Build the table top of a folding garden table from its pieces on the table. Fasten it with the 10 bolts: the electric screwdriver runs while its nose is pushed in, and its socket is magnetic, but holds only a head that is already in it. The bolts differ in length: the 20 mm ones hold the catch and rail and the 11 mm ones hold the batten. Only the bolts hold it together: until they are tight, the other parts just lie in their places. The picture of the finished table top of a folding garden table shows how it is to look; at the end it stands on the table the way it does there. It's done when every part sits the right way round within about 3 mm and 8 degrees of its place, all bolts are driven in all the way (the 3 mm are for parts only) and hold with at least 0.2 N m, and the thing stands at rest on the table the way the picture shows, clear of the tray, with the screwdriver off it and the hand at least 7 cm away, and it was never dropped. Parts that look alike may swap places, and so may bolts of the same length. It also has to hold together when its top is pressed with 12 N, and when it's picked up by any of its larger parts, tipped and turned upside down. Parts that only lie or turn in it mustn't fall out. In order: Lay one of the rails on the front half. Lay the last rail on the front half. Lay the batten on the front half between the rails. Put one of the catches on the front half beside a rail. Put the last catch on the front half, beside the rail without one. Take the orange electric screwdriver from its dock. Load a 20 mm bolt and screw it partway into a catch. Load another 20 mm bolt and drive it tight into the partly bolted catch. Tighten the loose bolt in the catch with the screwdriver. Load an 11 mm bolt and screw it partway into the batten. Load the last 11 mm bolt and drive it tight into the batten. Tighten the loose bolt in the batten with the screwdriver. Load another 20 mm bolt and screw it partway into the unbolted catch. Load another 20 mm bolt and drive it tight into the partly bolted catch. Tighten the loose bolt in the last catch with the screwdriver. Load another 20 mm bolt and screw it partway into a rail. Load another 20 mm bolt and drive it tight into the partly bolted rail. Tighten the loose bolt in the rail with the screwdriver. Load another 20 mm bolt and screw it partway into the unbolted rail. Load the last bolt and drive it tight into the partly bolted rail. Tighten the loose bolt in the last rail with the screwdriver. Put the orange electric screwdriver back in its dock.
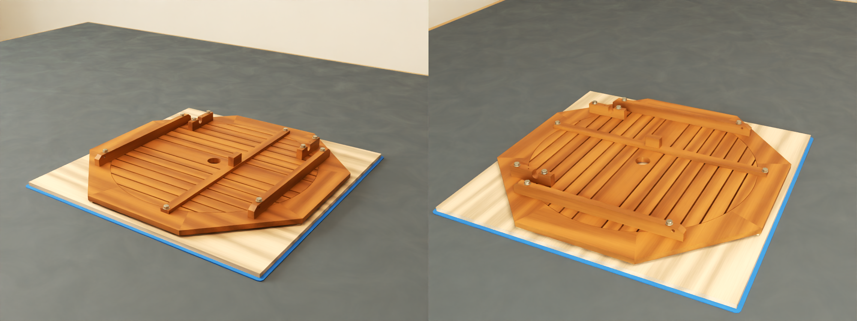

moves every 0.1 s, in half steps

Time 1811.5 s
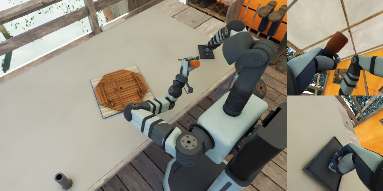C551 R598748541500600500504500600000t515533591i516544592m505537562r492534555e599648466 L557674447588475540542580457000t530447586i517469558m505470557r492471551e477697383

Rt500500499i500499500 Li500492490
R500500498t500502498i500497498m500500499r500500499
Rt500503497i500496497m500500497r500500497
Rt501504498i501496498 Li501492490
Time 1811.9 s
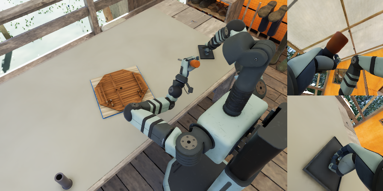C551 R598748541500600500504500600000t515532590i516543591m505537560r492534554e599648467 L557674447588475540542580457000t530447586i516469558m505470557r492471551e477697383

Rm500500497
Rm500500497r500500498 Lm499490492
Rr500500498
Rm500500497r500500498
Rr500500498
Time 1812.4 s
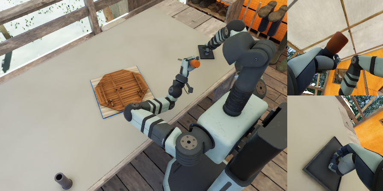C551 R598748541500600500504500600000t515532590i517543592m505537557r492534551e599648467 L557674447588475540542580457000t530447586i516469558m504470557r492471552e477697383

hold
Rm500501499r500501498 Li502492490m501491491r500491493
hold
Re512502504
Rr500501499
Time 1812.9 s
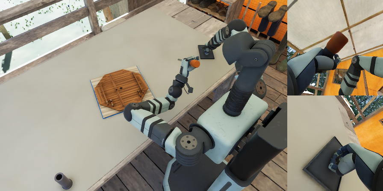C551 R598748541500600500504500600000t515532590i517543592m505538554r492535548e600648467 L557674447588475540542580457000t530447586i517469558m505470557r492472551e477697383

hold
hold
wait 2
R500496498t500503499i500497498r500500501
R500490498m500500501
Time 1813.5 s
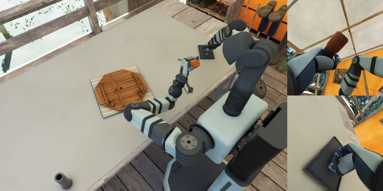C551 R598748541500600500504500600000t515532590i517543592m505538554r492536548e601648467 L557674447588475540542580457000t530447586i517469558m505470557r492472551e477697383

R498482498t500502499i500498499r500500502
R498474498m500499502r500499502
R501472496
R501474496m500500502r500499501
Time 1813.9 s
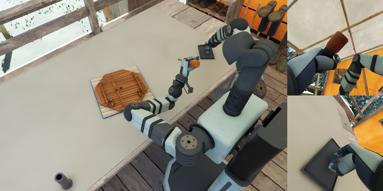C551 R598743540500600500504500600000t515532590i516543592m505537556r492535550e601645465 L557674447588475540542580457000t530447586i517469558m505470557r492472551e477697383

R500480498r500500501 Li501492489r499491494
Rt500501500
Rm500500501r500500501
hold
